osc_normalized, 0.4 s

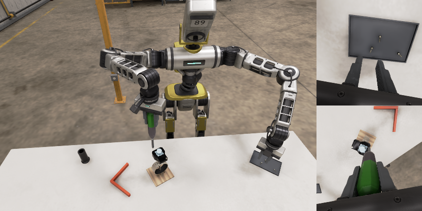R 480 -243 389, 1 -1 -100, -42 -91 0, 31. L 480 337 61, 0 -2 -100, 71 71 -1, 28. Base. Camera 1019 -227 944, -76 2 -65, 5 100 -3

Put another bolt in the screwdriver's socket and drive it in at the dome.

[0.000, 0.000, 0.000, 0.000, 0.000, 0.000, 0.98, 0.005, 0.016, -0.066, 0.003, 0.005, 0.038, 0.44, 0.000, 0.000, 0.000]
